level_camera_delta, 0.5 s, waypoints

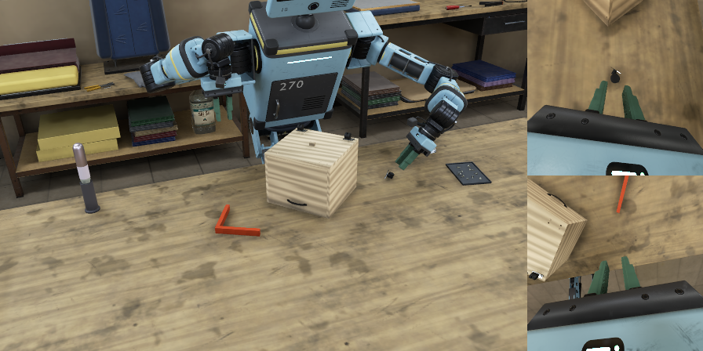R -146 580 1473, 0 100 0, -95 0 -30, 24. L 424 809 1558, -61 79 -6, -8 1 100, 28. Base. Camera 1622, -2 47 88, 100 5 0

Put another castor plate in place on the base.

R500500500 L476535497501503500500 B500500500
